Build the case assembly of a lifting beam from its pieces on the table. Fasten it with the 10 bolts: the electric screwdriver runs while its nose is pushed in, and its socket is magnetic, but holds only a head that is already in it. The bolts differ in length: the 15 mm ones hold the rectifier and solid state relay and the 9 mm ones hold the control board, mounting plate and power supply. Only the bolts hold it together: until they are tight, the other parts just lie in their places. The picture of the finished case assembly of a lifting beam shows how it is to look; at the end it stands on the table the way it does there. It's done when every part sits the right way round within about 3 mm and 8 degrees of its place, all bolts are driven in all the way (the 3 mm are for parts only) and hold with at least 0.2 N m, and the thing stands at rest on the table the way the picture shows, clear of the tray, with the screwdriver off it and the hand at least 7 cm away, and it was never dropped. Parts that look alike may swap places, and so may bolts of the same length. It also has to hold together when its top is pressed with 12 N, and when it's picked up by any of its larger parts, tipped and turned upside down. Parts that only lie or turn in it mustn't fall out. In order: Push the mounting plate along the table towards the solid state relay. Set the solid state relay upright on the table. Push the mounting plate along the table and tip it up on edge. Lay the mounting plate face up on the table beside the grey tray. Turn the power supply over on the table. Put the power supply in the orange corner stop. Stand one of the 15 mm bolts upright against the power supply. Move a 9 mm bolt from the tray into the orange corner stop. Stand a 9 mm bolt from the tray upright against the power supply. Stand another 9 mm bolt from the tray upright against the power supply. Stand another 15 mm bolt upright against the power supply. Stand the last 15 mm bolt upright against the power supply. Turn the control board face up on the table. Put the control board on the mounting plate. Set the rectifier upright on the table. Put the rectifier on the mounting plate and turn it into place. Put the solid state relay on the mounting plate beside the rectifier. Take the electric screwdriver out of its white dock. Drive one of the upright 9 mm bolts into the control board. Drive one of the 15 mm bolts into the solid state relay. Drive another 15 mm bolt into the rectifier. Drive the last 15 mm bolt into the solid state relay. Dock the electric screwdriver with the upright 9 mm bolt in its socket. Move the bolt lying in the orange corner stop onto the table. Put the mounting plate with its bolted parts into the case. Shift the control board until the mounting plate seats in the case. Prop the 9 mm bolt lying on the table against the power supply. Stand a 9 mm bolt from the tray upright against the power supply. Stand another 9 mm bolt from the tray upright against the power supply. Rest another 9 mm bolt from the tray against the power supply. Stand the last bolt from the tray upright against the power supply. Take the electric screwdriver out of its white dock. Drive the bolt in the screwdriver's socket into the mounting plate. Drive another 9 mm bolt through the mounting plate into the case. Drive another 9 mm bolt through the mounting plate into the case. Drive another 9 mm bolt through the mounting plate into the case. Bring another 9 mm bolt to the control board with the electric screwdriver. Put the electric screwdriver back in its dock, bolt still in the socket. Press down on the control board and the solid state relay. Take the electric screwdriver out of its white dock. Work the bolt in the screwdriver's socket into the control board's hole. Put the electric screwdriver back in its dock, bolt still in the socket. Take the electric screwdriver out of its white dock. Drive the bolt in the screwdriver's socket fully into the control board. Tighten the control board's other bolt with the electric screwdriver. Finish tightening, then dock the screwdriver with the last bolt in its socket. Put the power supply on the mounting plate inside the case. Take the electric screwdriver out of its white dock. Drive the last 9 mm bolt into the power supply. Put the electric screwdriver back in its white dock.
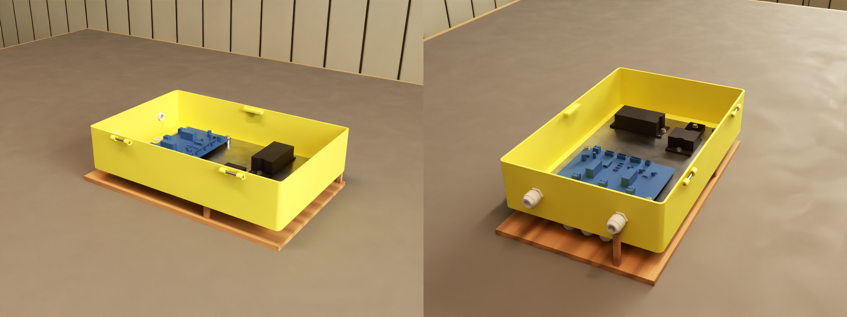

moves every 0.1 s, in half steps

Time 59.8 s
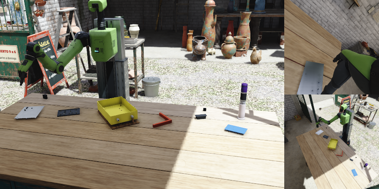C521 R307646709491598516457510410072t515488623i515606624m506543574r490540566e337643775

hold
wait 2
B499500500
B493500500
B487500500
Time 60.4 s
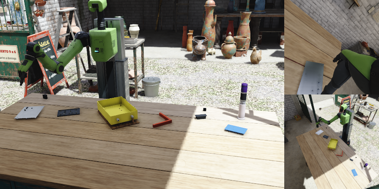C521 R307646709491598516457511410072t515488623i515606624m506543574r490540566e337643775

B487500500
R504496503 B493500503
R510502489499498498500 B499500514
R526506470501492497500 B501500531
